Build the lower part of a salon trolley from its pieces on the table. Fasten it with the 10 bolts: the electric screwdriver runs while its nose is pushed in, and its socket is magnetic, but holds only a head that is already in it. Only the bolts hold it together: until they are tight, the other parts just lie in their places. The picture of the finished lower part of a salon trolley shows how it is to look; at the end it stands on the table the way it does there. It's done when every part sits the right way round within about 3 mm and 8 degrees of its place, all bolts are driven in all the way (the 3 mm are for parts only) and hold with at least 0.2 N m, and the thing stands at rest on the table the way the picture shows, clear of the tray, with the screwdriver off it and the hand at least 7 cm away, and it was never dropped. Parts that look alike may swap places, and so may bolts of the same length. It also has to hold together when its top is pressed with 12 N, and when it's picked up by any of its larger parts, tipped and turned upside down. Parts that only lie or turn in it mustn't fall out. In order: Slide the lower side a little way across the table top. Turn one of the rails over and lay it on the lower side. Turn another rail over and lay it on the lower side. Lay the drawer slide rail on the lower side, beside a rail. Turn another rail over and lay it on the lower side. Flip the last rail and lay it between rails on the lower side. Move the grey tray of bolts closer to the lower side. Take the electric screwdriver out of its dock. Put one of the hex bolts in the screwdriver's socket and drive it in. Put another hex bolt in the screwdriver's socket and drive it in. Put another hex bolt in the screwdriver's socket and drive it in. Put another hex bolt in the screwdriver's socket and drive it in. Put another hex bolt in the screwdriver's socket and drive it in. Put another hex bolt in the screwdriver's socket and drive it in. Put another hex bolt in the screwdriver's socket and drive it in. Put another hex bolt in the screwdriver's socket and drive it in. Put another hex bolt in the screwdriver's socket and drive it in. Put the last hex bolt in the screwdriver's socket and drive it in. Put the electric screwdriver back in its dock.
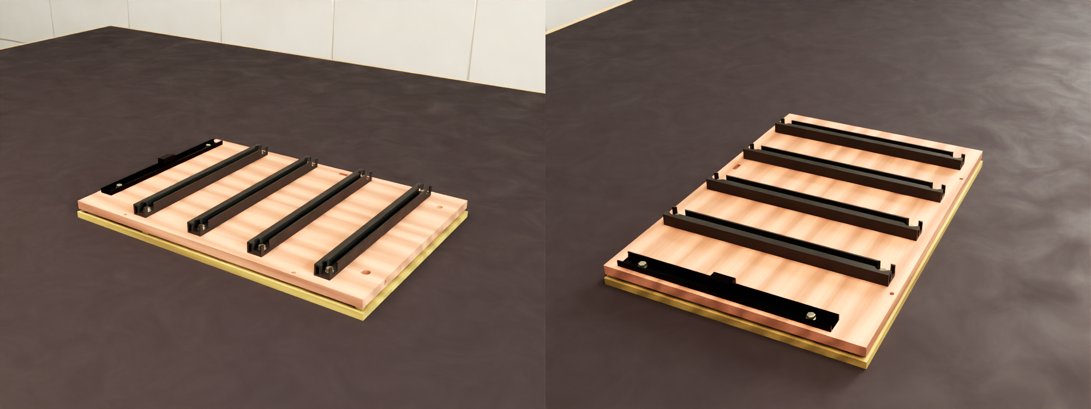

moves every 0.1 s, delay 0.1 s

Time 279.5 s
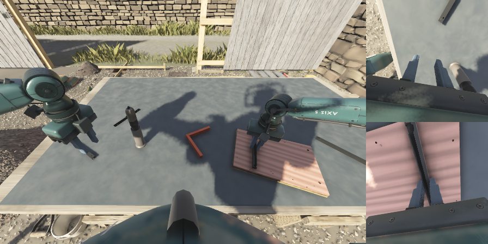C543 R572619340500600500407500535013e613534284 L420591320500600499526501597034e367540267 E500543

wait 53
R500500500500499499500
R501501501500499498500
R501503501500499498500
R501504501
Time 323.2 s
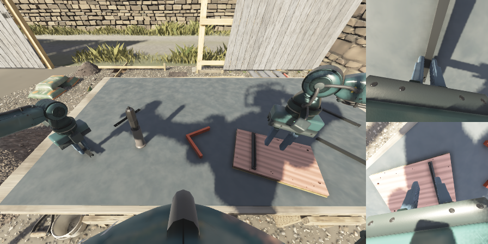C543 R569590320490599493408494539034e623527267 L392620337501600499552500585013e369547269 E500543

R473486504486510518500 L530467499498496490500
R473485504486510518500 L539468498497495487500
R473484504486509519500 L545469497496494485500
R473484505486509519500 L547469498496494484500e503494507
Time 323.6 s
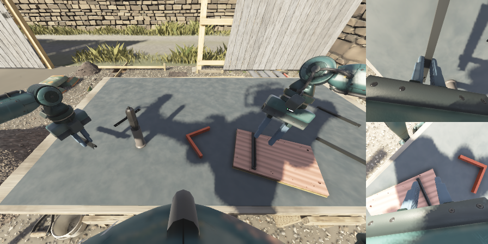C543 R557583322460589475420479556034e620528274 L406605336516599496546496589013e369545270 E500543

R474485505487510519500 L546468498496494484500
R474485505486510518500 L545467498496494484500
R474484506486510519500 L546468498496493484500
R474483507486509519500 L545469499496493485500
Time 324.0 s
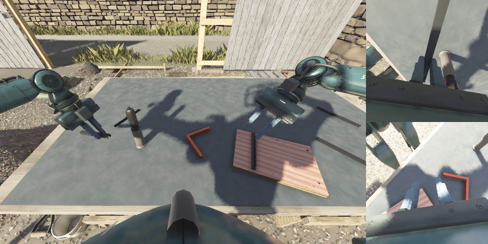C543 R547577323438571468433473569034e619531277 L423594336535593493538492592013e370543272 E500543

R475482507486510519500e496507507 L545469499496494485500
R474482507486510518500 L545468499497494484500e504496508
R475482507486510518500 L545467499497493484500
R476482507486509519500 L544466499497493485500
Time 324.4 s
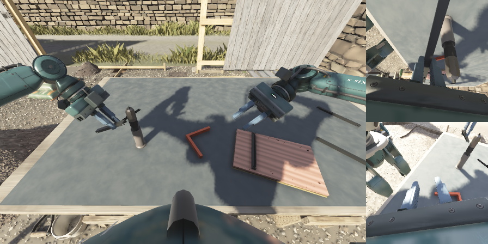C543 R536570326417545466451473583034e617534280 L442580335556583493527490596013e372542275 E500543

R476482508486510519500 L544466498496494485500
R476482508486510518500 L544467498496494484500
R477482508486510518500 L544467498496494484500
R478482509486510519500 L544466498497493484500
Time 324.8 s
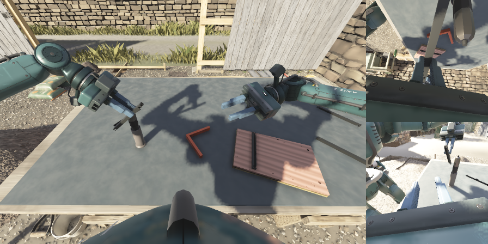C543 R525561330404511473472482594034e616541282 L463564334575566495514491599013e375542280 E500543

R478483509487510518500e496513504 L544466498497493484500
R478483509488509517500 L543466498497494484500
R478485507490507514500 L542467499496494485500
R478489504492505511500 L543467500496493484500
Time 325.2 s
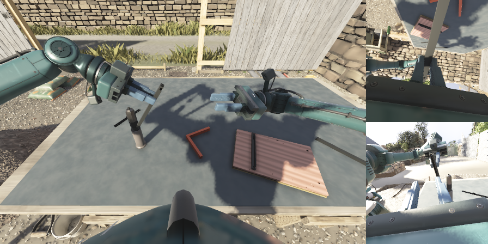C543 R517555334402485485486493599034e614546283 L479553334586550500504493600013e378542284 E500543

R480490502495503506500 L540468501497494485500
R482493499 L534472501497495487500
R487495499500501501500 L526479500498496490500
R492498499 L517487500499497494500e505495506
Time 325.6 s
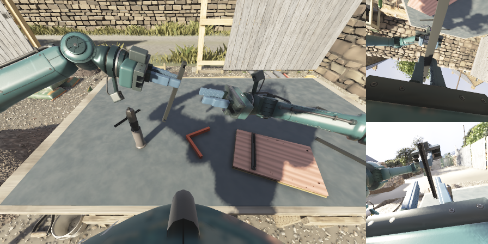C543 R508551335404474492491500600034e612550286 L495540334595532505495499600013e383543290 E500543

R496499500500500500500e499498503 L509493500499498497500
R498499500
hold
L499501500501500500500
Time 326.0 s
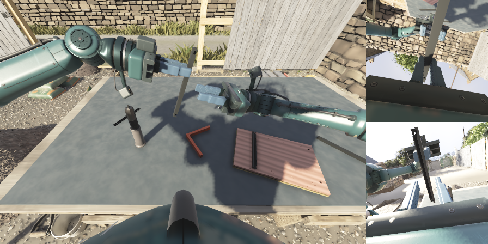C543 R506548334404474492491500600034e611547287 L500534334596526508492501600013e385539292 E500543

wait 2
L500500500
hold
B500499500
B500495500
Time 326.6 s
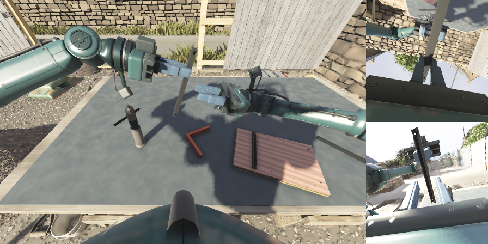C543 R506549334404474492491500600034e611548287 L500534334596526508492500600013e385540292 E500543

B500487500
B500478500
B500472500
B501470500
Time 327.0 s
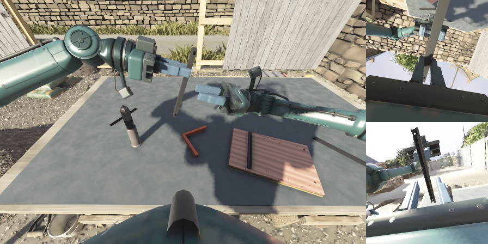C543 R506549334404474492492500600034e611548287 L500534334596526508492500600013e385540292 E500543

B501471500
B500476500
B500483500
B500492500
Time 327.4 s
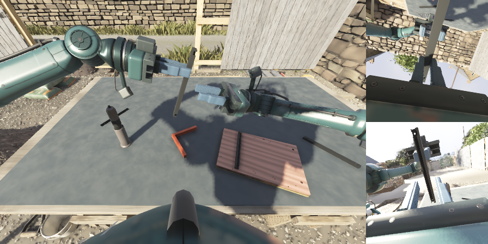C543 R506549334404474492491500600034e610548287 L500534334596526508492500600013e384539292 E500543

hold
hold
hold
hold
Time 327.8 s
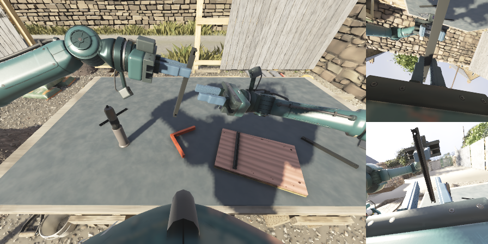C543 R506549334404474492492500600034e611548287 L500534334596526508492500600013e385539292 E500543

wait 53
R499500500
R497499500
R492498499
R487497498
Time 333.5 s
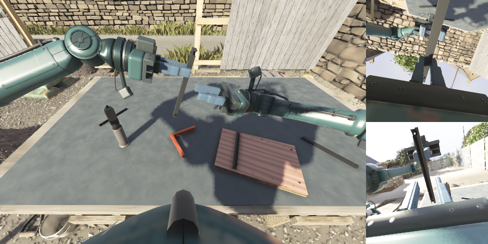C543 R505549334404474492492500600034e611548287 L500534334596526508492500600013e385540292 E500543

R484496498500499501500
R483496498
R484496499
R487497499
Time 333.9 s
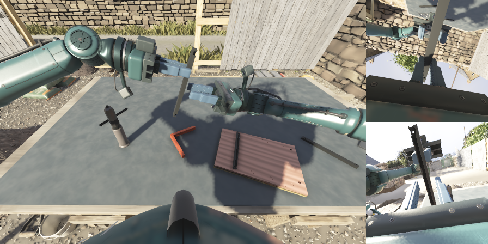C543 R499547334404473491491500600034e608549290 L500534334596526508492500600013e385539292 E500543

R492498499
R496499499
hold
R500499500
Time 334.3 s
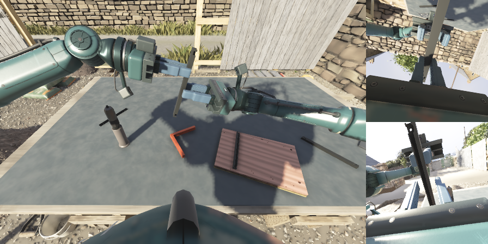C543 R495546333404473491491500600034e606549292 L500534334596526508492500600013e385540292 E500543

R500499500500500500466
hold
R500500500
hold
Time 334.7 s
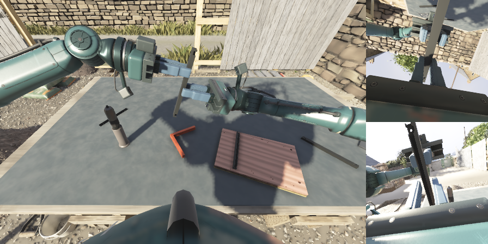C543 R495546333404473491491500600014e606549292 L500534334596526508492500600013e385540292 E500543

hold
hold
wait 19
L500500500500500500521
hold
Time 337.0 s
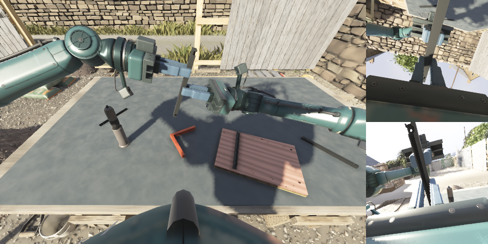C543 R495546333404473491491500600013e606549292 L500534334596526508492500600015e385540292 E500543

hold
hold
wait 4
L499500500
L494498499
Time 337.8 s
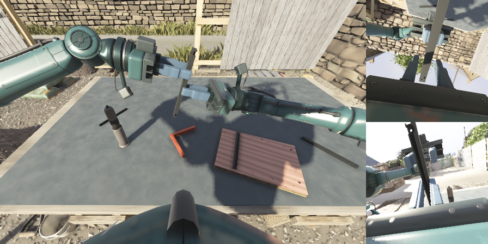C543 R495546333404473491491500600013e606549292 L500534334596526508492500600034e385540292 E500543

L487497499
R503503499502499498500 L479496498500500501500
R508507499504498495500 L472497497500500502500
R517514498507496491500 L467503496500500505500
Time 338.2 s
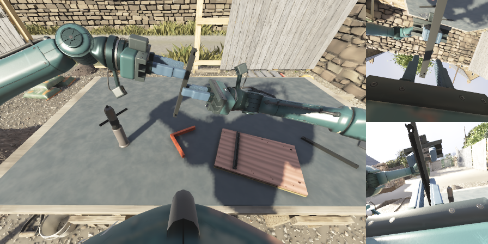C543 R496547333404475490490498599013e607548291 L494533333596527508492500600034e380540287 E500543

R525522496510493486500e508480495 L464512494499500510500
R534530495514490482500 L463523493498500516500e485492480
R540533495516489479500e508478493 L462531493498500520500
R543535495517488477500 L461534492498501522500
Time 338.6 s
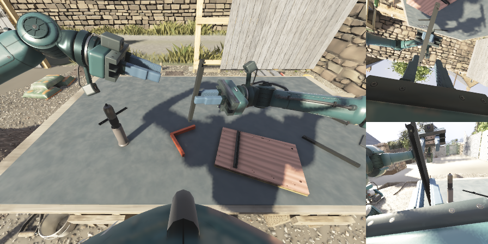C543 R508556331403498477478486596013e610539289 L479539331590543508491500600034e374537278 E500543

R545539495517488476500 L460540492498501524500
R545537496517488477500 L460539493498500524500
R546536496518488477500 L460538493498500524500
R547536496518488477500e504485493 L459537492498500524500
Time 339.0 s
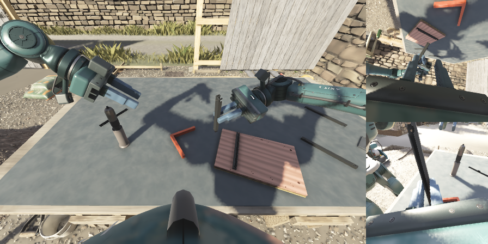C543 R526572329413536466456474586013e613535285 L462556328571570506492500600034e370537273 E500543

R547535498518488477500 L458537492498500524500e495498491
R547535498517488476500e505488492 L457537492498500524500
R547534498518488476500 L457536492498501524500e496497492
R547537498517488477500 L457537492497500524500
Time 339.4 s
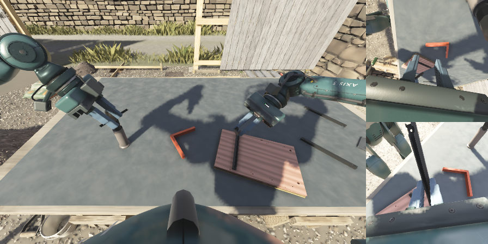C543 R546588328437570467434473570013e615530282 L444572324544590504492500600034e369537269 E500543

R548533500518488477500 L457534492498500524500
R548534500517488477500 L460533492498500522500
R548532500517488477500e510505484 L464529493498500520500
R546531501517489478500 L473521495499500515500e500502499
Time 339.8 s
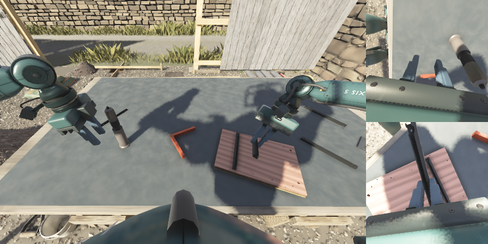C543 R566602328468593479416483551013e619530276 L427586321513599501491500600034e368538267 E500543

R544531501516490480500e511512483 L482514496499500510500
R535527501513492484500 L491506498500500506500
R524527500508494488500 L497504499
R513519501505497493500
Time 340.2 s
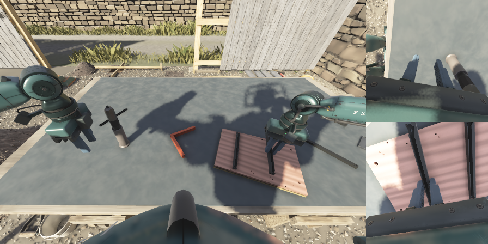C543 R581612328493600495408495538013e622532271 L420590320500600500491500600034e367538266 E500543

R505513500
R501506500
hold
hold
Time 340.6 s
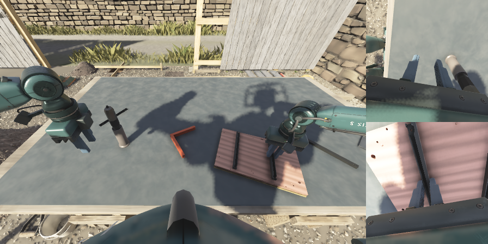C543 R584618328499600499406500535013e622534271 L420590320499600500491500600034e367538267 E500543

R500500500
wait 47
R500500500500499499500
R500501500500499498500
R500502500500499498500
R500504500
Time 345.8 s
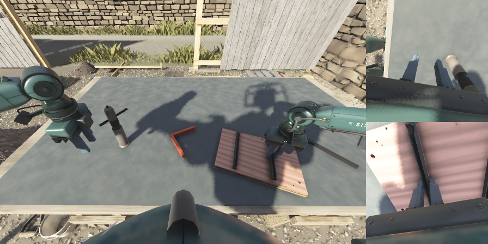C543 R584618328501600499406501535013e622534271 L420590320500600500491500600034e367538267 E500543

R500504500
R500504500
R499503500
R499504500
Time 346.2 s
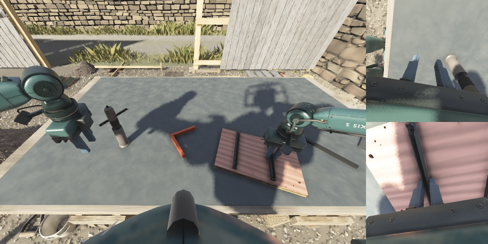C543 R584620328501600499406502534013e622534272 L420590320500600500491500600034e367538267 E500543

R500504500
hold
hold
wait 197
R500504500500500500521 L500500500
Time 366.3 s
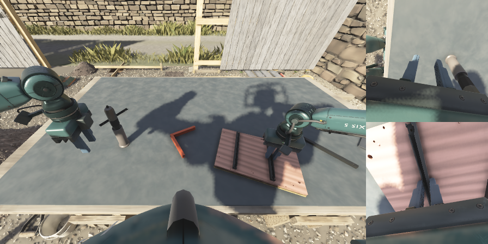C543 R584620328502600499406502535013e622534272 L420590320500600500491500600034e368538267 E500543

L497500497500499500500
L494500493500498500500
L488500484500495500500
R498502500 L481500476499492500500
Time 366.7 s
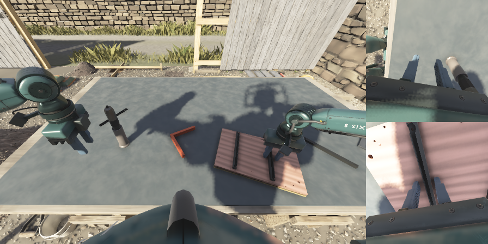C543 R584621328502600499406502535034e621534272 L419590318500600500489500599034e367538265 E500543

R498501500 L475501472499489500500
R498499500 L474502474500487500500
R498492500 L476504487500486500500
R499483500 L480507504500486500500
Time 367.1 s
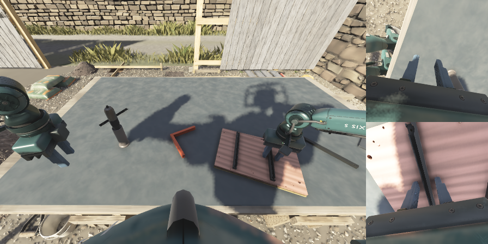C543 R584620328502600499406502535034e622534272 L409590307500600500473500596034e362539250 E500543

R498473498 L484510524499487500500
R495466495 L487512538500487500500
R488461491 L489514546500487500500
R482460487500500501500 L490514548500486500500e510499537
